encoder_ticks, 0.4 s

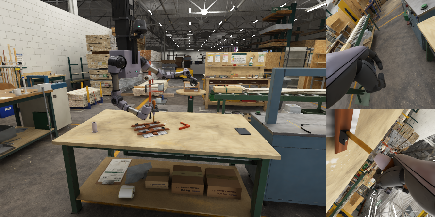R joints -9 -3 81 -101 87 -20, 356 21 917, 60 79 -9, -80 59 -13, 0, tips 35 63 103, 21 37 68, 5 36 68, -11 32 64, -25 29 62. L joints 34 53 54 34 -63 12, 503 772 1058, 0 1 -100, -78 -63 0, 2, tips 16 -34 109, 22 -58 110, 5 -43 74, -11 -40 66, -27 -38 59. Torso joints 547. Base. Camera 1084 -1553 1384, -39 88 -26, 92 40 0
1949,2015,2970,902,3036,1816,0,35,63,103,21,37,68,5,36,68,-11,32,64,-25,29,62,2440,2651,2661,2440,1332,2181,2,16,-34,109,22,-58,110,5,-43,74,-11,-40,66,-27,-38,59,547,0,0,2048

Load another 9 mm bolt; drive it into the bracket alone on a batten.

1950,2016,2973,900,3037,1821,0,34,65,102,20,47,56,8,46,58,-10,44,52,-25,40,47,2440,2651,2661,2440,1332,2181,2,16,-34,109,22,-58,110,5,-43,75,-11,-40,66,-27,-37,59,548,0,0,2048
